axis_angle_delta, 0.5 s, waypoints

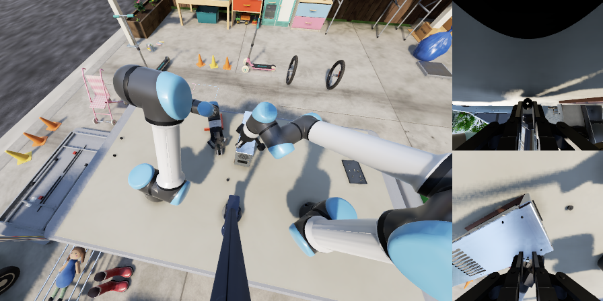R 317 8 196, 13 23 -97, -87 50 0, 14. L 340 134 28, -77 -29 -57, 35 -94 -1, 15. Camera -95 12 846, 48 9 -87, 18 -98 0

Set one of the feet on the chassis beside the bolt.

right position: 0.0 0.0 0.0
left position: -0.2 -0.1 0.6; rotation: 0.31 -0.95 0.00 5.4; gripper: 0.0
